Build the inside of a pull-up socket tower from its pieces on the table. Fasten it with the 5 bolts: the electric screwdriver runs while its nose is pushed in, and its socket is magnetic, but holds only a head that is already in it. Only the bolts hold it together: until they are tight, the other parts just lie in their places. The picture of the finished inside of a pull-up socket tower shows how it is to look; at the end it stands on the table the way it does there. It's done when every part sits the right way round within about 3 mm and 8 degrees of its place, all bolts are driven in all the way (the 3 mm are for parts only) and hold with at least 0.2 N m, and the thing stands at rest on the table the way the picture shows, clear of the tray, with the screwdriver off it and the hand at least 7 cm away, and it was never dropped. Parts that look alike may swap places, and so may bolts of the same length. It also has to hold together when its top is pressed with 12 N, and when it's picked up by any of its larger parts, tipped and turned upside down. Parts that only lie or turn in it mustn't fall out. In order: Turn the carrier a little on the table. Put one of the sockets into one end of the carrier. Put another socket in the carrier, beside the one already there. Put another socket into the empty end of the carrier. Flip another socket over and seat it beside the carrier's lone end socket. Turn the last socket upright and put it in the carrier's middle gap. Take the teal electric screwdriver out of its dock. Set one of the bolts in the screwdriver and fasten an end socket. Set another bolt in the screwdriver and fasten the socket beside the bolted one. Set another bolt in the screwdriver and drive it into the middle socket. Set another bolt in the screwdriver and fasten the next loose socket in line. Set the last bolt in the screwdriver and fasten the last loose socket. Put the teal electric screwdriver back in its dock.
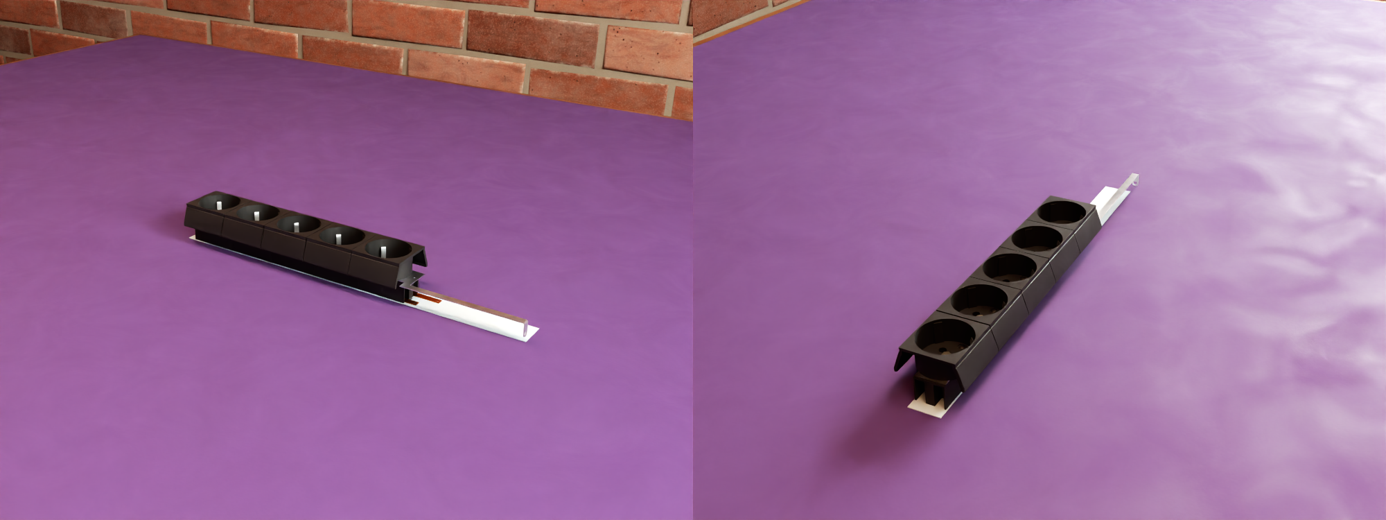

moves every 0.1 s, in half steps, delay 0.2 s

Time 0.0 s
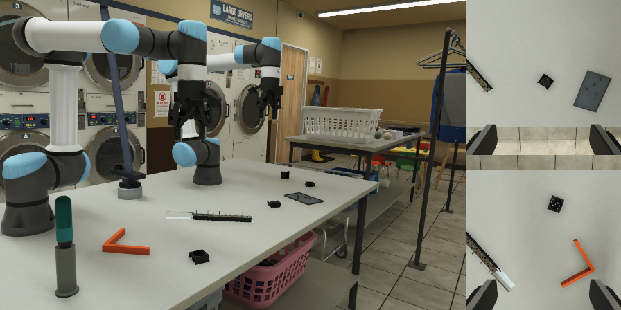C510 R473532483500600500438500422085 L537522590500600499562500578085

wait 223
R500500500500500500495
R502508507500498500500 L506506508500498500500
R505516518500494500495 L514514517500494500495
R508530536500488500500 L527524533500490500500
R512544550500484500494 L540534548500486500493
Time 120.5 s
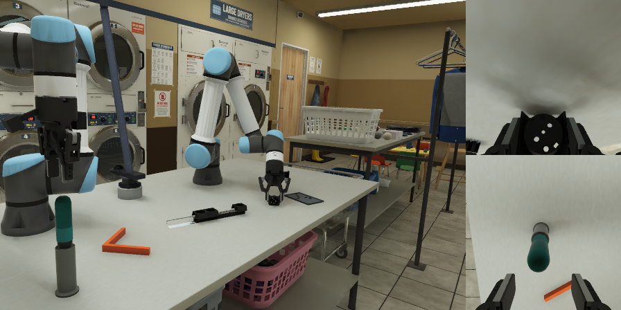C510 R413544423500600500422500563056 L548603588496582442600499492045

hold
L500500500
L500500500504500499500
L500500500513500498500
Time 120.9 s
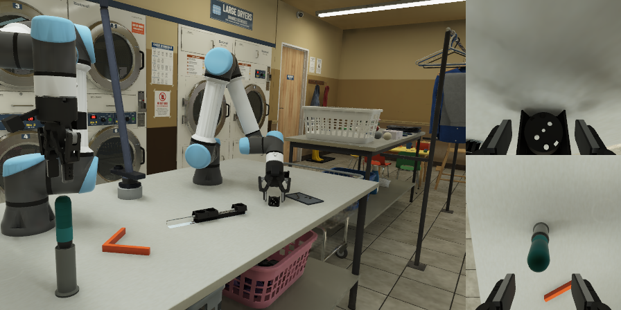C510 R413544423500600500422500563056 L548604588496581442600499492062

L500500500528500498500
L501500498547500498500
L501500498562500494500
L501498498573500493500
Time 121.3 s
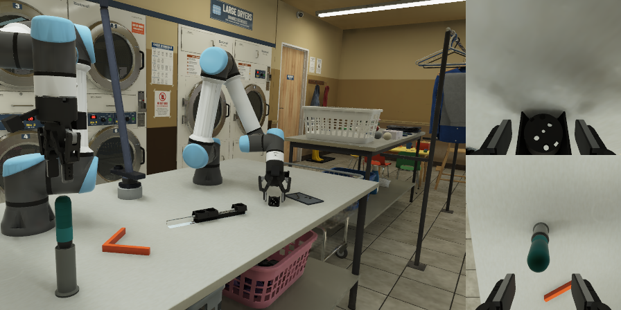C510 R413544423500600500422500563056 L548604587497589455600500492062

L499494498578500492500
L499494498580500493500
L498496499580500493500
L499498498580500493500
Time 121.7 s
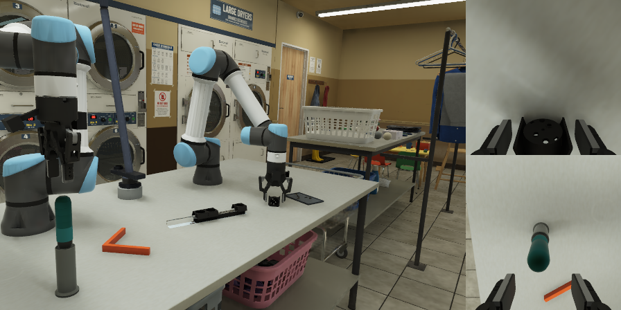C510 R413544423500600500422500563056 L548604587501600505600500492062

L499498496578500492500
L499498498575500494500
L499498498568502496500
L501498498551502497500
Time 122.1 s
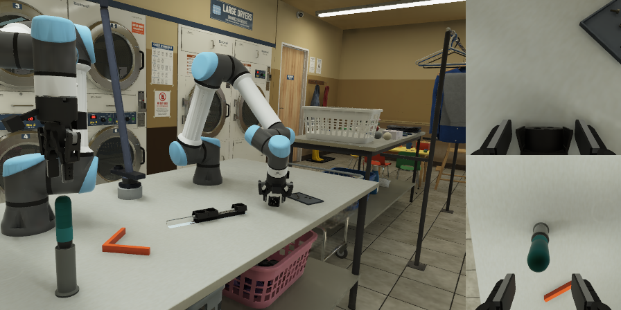C510 R413544423500600500422500563056 L547603586505581558600499493062

L501500498532500497500
hold
R500500500
L500500500502500501500
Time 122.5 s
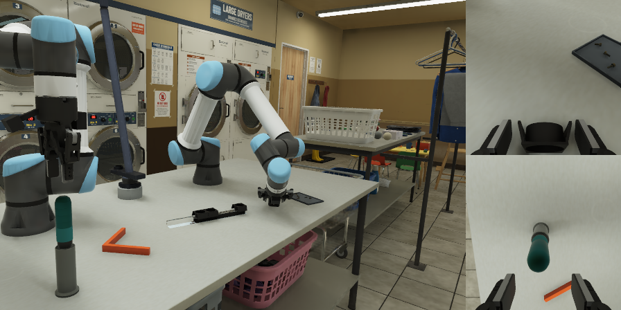C510 R413545423500600500422500563056 L547603586507559580600499492062

hold
hold
hold
hold
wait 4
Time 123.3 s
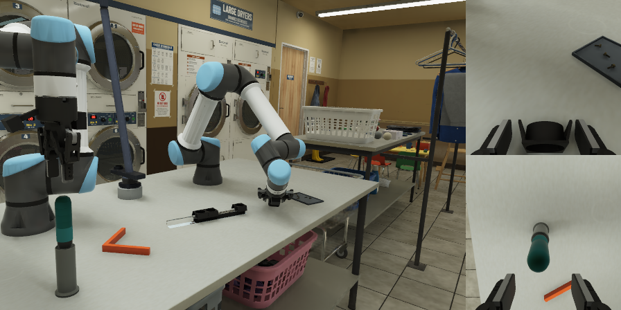C510 R413544423500600500422500563056 L547603586507558581600500492062

hold
hold
hold
L500500500500500500477
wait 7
L502500501500500500492
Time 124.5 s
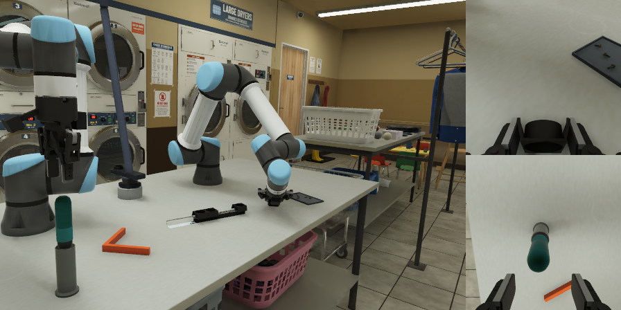C510 R413544423500600500422500563056 L547603586506558581600500492045

hold
L500500500
hold
hold
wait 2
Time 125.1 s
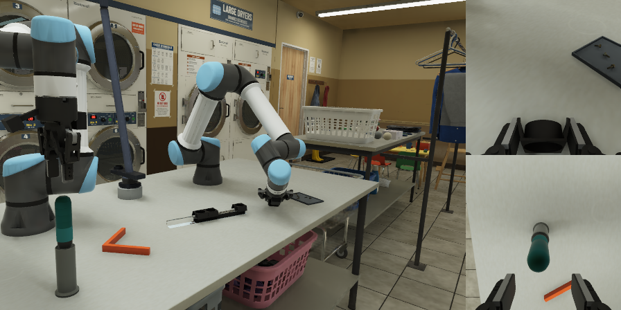C510 R413544423500600500422500563056 L547603586507558581600499492045

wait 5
L500498500
L500488500
L498476499
L496460499499498496500
L491454495497494489500
L481458486491486474500
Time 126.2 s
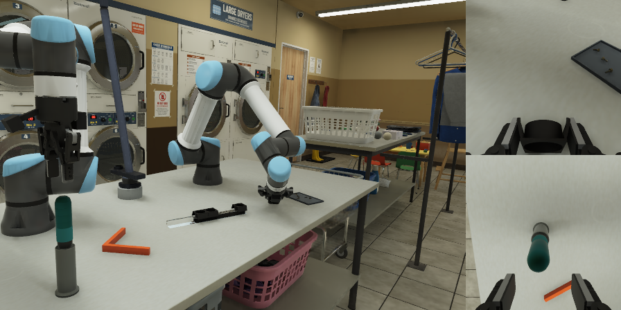C510 R413545423500600500422500563056 L547599586507558581600499492045

L472470477486478458500
L460484467480470442500
L452496465474464434500
L448502463470462432500
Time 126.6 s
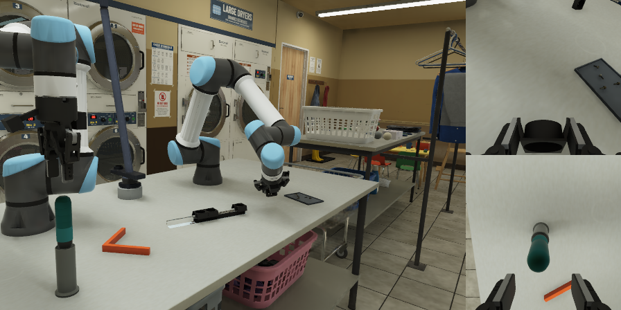C510 R413544423500600500422500563056 L542591582512562577596474506045

L447502461466460433500
L447502461463458436500
L445500460460454438500
L445500460457452441500
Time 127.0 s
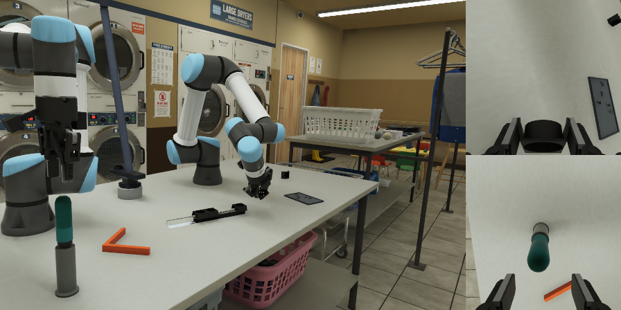C510 R413544423500600500422500563056 L531591573524570568566437542045

L447500461454454444500
L448500463453452448500
L449500461452452452500
L448500459448450457500
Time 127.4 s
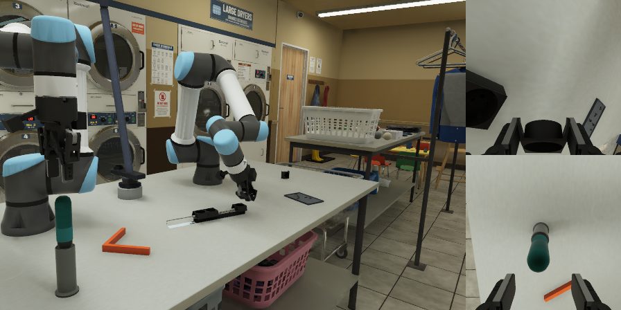C510 R413544423500600500422500563056 L519591565535576555515438577045

L449502461449450461500
L450504464448450463500
L456510468455456470500
L466518475464468481500
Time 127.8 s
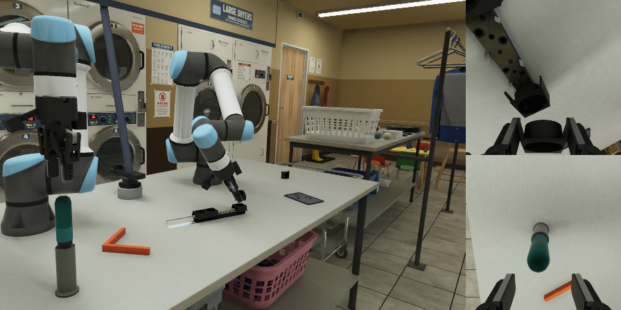C510 R413545423500600500422500563056 L508592556542581540466474590045

L477524485476478489500
L490522493487488494500
L499516498
L500508500
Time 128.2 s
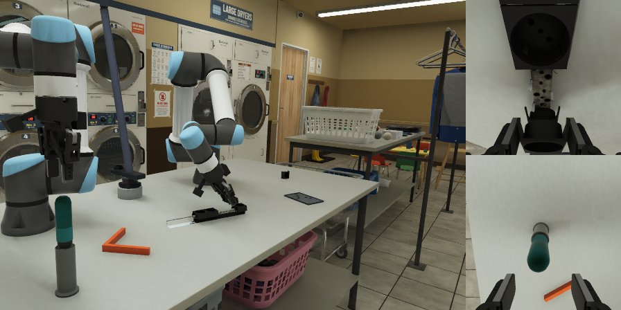C510 R413544423500600500422500563056 L501595551546583531445500583045

hold
L500500500
hold
hold
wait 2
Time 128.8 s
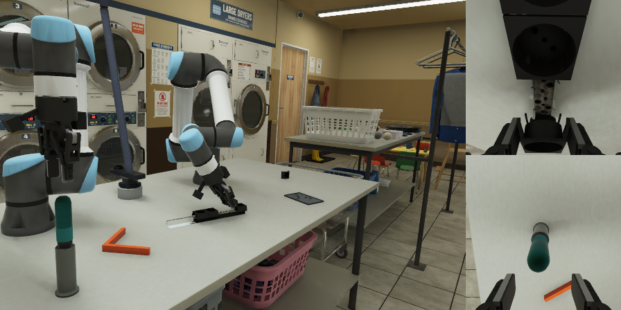C510 R413544423500600500422500563056 L501597551546583530444501583045

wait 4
L500502500
L500506500
L500510500
L502510501
L502510501
L500510500
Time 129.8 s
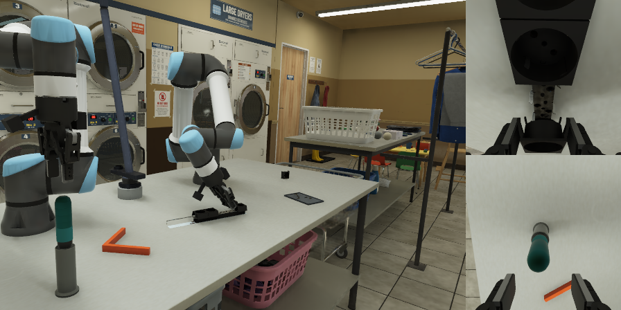C510 R413544423500600500422500563056 L501598551546583530444501583045

L500510500
L500510500
L500510500
L500510500
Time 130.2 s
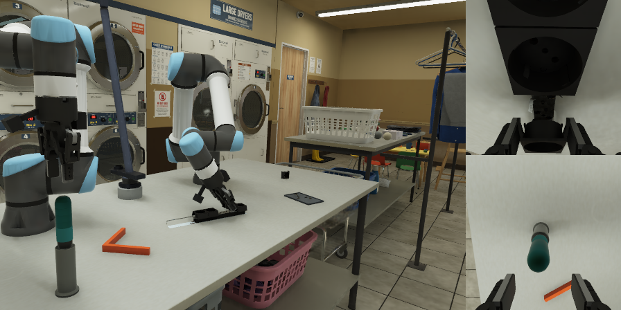C510 R413544423500600500422500563056 L501601551546583530444501583045

L500510500
L500510500
L500508500
L500506500
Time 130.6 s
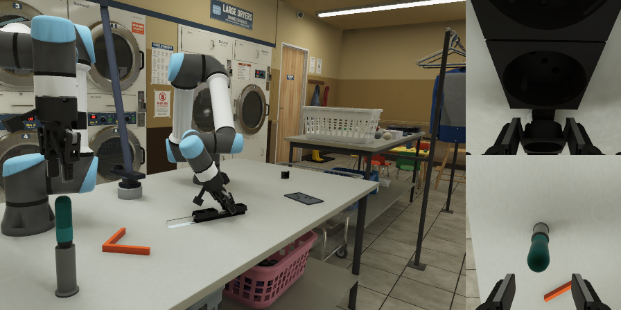C510 R413544423500600500422500563056 L501603551546583530444501583045

L500506500
L500500500
hold
hold
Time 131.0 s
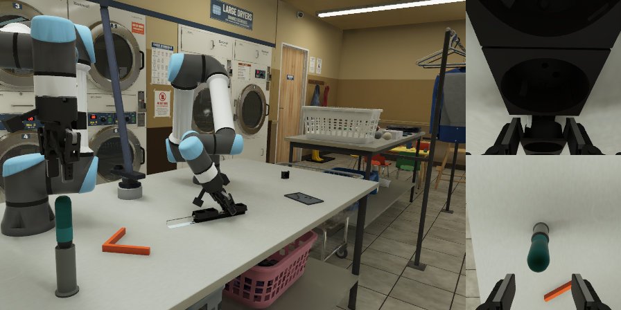C510 R413544423500600500422500563056 L501603551547583530444501583045

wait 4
L500502500
L500504500
L500504500500498500500
hold
L500504500500502500500
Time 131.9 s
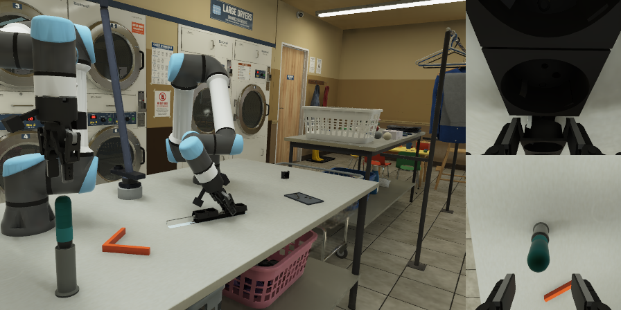C510 R413544423500600500422500563056 L501603551546583530444501583045

L500506500500504500500
L500504500500500500500
L500504500499496502500
L502504501499500502500
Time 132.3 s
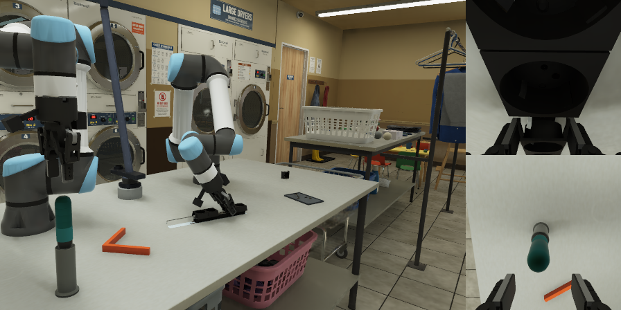C510 R413544423500600500422500563056 L501604551547583530445501583045

L502506501500504500500
hold
L500504500498498499500
hold
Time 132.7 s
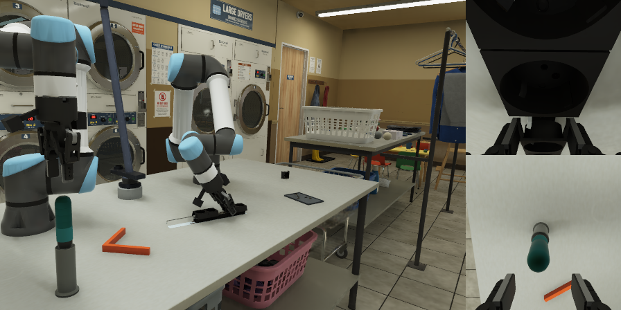C510 R413544423500600500422500563056 L501604551547583530445501584045

L500504500499500502500
hold
hold
hold
